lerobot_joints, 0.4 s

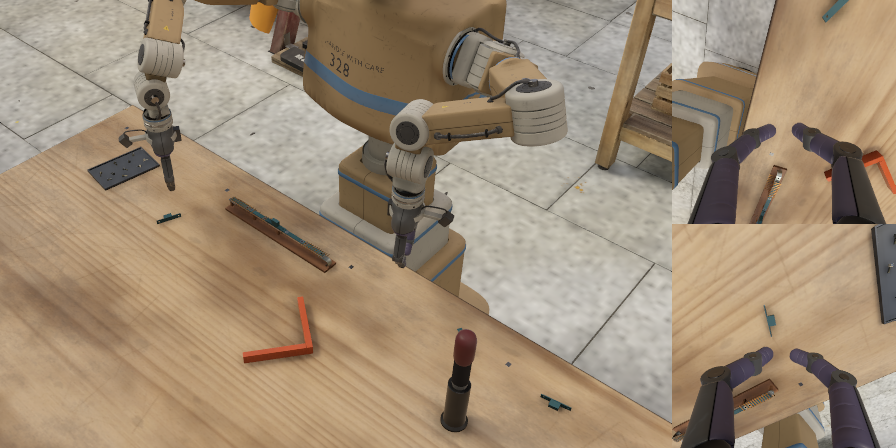R joints 114 20 -128 82 -63 24 -85, 466 -251 92, -1 0 -100, -56 -83 0, 18, tips 0 -21 145, 0 14 144. L joints 120 46 -120 123 -72 13 5, 331 302 110, -3 -2 -100, 93 37 -3, 17, tips 0 17 146, 0 -17 146. Torso joints 427. Base. Camera 1225 938 1178, -55 -50 -67, -66 75 -1
{"right_j1.pos": 113.7, "right_j2.pos": 20.2, "right_j3.pos": -127.7, "right_j4.pos": 81.7, "right_j5.pos": -62.9, "right_j6.pos": 24.2, "right_j7.pos": -85.4, "right_grip.pos": 14, "right_thumb_x.pos": 0.0, "right_thumb_y.pos": -20.5, "right_thumb_z.pos": 144.8, "right_index_x.pos": 0.0, "right_index_y.pos": 14.2, "right_index_z.pos": 144.4, "left_j1.pos": 120.3, "left_j2.pos": 46.2, "left_j3.pos": -119.5, "left_j4.pos": 123.3, "left_j5.pos": -71.9, "left_j6.pos": 12.6, "left_j7.pos": 5.5, "left_grip.pos": 14, "left_thumb_x.pos": 0.0, "left_thumb_y.pos": 17.2, "left_thumb_z.pos": 145.5, "left_index_x.pos": 0.0, "left_index_y.pos": -16.9, "left_index_z.pos": 146.5, "t1.pos": 427.1, "forward.pos": 0.0, "left.pos": 0.0, "turn_left.pos": 0.0}

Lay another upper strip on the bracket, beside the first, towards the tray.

{"right_j1.pos": 106.4, "right_j2.pos": 14.5, "right_j3.pos": -127.8, "right_j4.pos": 68.1, "right_j5.pos": -61.9, "right_j6.pos": 24.7, "right_j7.pos": -103.2, "right_grip.pos": 19, "right_thumb_x.pos": 0.0, "right_thumb_y.pos": -20.7, "right_thumb_z.pos": 146.4, "right_index_x.pos": 0.0, "right_index_y.pos": 19.8, "right_index_z.pos": 147.0, "left_j1.pos": 120.8, "left_j2.pos": 46.3, "left_j3.pos": -119.3, "left_j4.pos": 123.4, "left_j5.pos": -72.2, "left_j6.pos": 13.2, "left_j7.pos": 5.5, "left_grip.pos": 14, "left_thumb_x.pos": 0.0, "left_thumb_y.pos": 17.8, "left_thumb_z.pos": 145.5, "left_index_x.pos": 0.0, "left_index_y.pos": -17.9, "left_index_z.pos": 146.5, "t1.pos": 424.1, "forward.pos": 0.0, "left.pos": 0.1, "turn_left.pos": 0.0}
